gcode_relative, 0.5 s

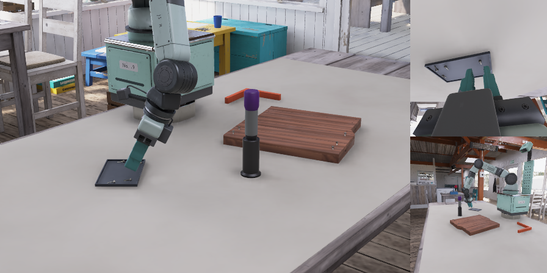R 305 -403 50, -37 -27 -89, 61 -80 -1, 21. Camera 1287 -1265 583, -62 70 -34, 75 66 -1

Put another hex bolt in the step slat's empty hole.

G91 G1 X-1.2 Y-1.8 Z-8.6 A-15.3 B18.8 C-1.8 S21.4
